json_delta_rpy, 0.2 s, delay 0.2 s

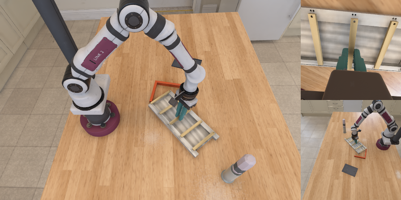R 353 -1 798, -14 -11 -98, 62 -78 0, 11. Camera 282 -392 1489, -7 57 -82, 100 3 -6

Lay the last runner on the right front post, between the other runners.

{"arm": {"position": {"x": 0.0, "y": 1.0, "z": -3.1}, "grip": 0.00}}
